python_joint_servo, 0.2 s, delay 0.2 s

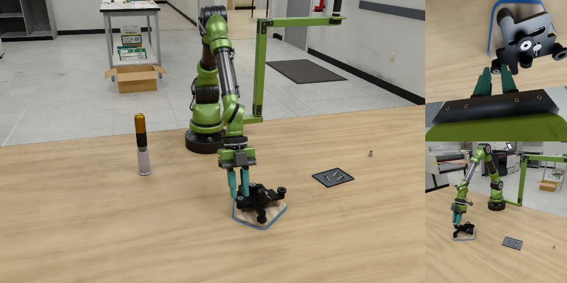R joints 4 22 3 117 -8 20 -4, 455 -11 838, 40 -1 -92, 0 100 -1, 24. Camera 1237 -277 1404, -87 21 -45, 24 97 0
arm.servo_j([0.066, 0.386, 0.047, 2.035, -0.135, 0.353, -0.075])
arm.gripper.move(0.024)

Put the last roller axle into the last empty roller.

arm.servo_j([-0.041, 0.338, 0.000, 1.987, -0.208, 0.533, -0.004])
arm.gripper.move(0.029)
